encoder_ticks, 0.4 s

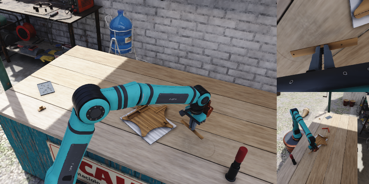R joints 40 19 90 0 70 -9, 655 -494 829, 1 -1 -100, 52 86 0, 7. Base. Camera -267 -566 1732, 73 32 -61, 41 -91 2
2499,2259,3073,2044,2849,1951,7,0,0,2048

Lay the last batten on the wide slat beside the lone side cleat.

2471,2227,3115,2046,2840,1754,0,0,0,2048
